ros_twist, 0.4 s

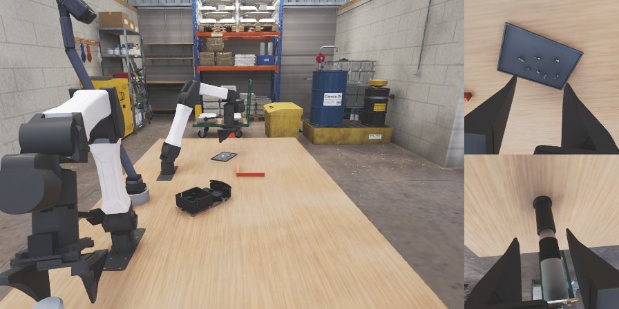R 118 -651 155, 8 -38 -92, 98 18 1, 62. L 318 554 102, 2 -1 -100, 30 95 0, 62. Camera 368 -1014 498, 0 96 -30, 100 -1 -1

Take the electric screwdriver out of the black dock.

right_twist: {linear: {x: 0.024, y: -0.085, z: 0.001}, angular: {x: 0.01, y: 0.00, z: 0.01}}
right_gripper: {position: 0.062}
left_twist: {linear: {x: 0.000, y: 0.001, z: 0.000}, angular: {x: 0.00, y: 0.00, z: 0.00}}
left_gripper: {position: 0.062}
